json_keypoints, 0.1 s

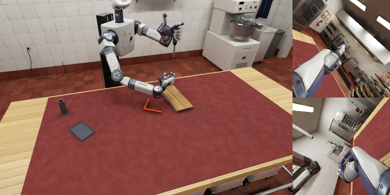R 593 -134 167, -55 82 16, 83 55 3, 0, tips 18 41 106, 19 54 107, 7 45 63, -10 43 56, -22 42 51. L 642 -198 491, 29 -96 3, -95 -29 -9, 0, tips 66 -95 79, 22 -44 76, 5 -41 75, -11 -39 74, -29 -45 76. Base. Camera 1061 -1288 833, -40 70 -59, 87 50 0
{"right": {"points": [659.2, -232.3, 147.8, 585.1, -139.3, 166.9, 601.8, -128.3, 167.5], "thumb": [18.3, 40.7, 105.5], "index": [19.0, 53.6, 107.0], "middle": [6.7, 44.7, 62.6], "ring": [-9.8, 42.6, 55.7], "little": [-21.8, 41.6, 50.8]}, "left": {"points": [607.3, -83.8, 487.9, 633.0, -201.4, 490.4, 652.0, -195.5, 492.2], "thumb": [65.6, -94.9, 79.4], "index": [21.5, -43.8, 76.5], "middle": [4.6, -41.3, 75.3], "ring": [-11.1, -38.6, 74.1], "little": [-28.7, -44.7, 75.5]}, "base": [0.0, 0.0, 0.000]}

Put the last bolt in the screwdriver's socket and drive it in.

{"right": {"points": [666.8, -234.4, 150.2, 597.7, -138.7, 174.0, 614.9, -128.5, 174.5], "thumb": [18.9, 44.4, 104.0], "index": [19.7, 49.9, 104.7], "ring": [-9.9, 42.0, 55.7], "little": [-21.3, 41.2, 51.3]}, "left": {"points": [606.8, -83.7, 489.1, 632.5, -201.4, 491.0, 651.6, -195.5, 492.7], "thumb": [64.0, -95.7, 79.8], "index": [21.6, -43.9, 72.6], "middle": [4.6, -42.6, 71.1], "ring": [-11.2, -39.8, 71.1], "little": [-28.7, -44.6, 74.6]}, "base": [-0.2, -0.2, 0.000]}
